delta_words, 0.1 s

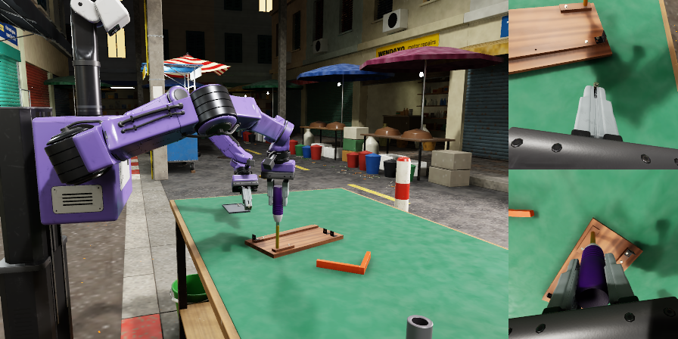R 70 270 1135, 0 100 8, -98 -1 19, 31. L -23 345 1377, 14 71 -69, -98 0 -20, 2. Base. Camera 1203, 0 15 99, 100 0 0

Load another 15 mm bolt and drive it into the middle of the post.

R right 2 down 3 near 28 tipaway 9 close 10 L right 0 tipaway 0 close 2 B500500500
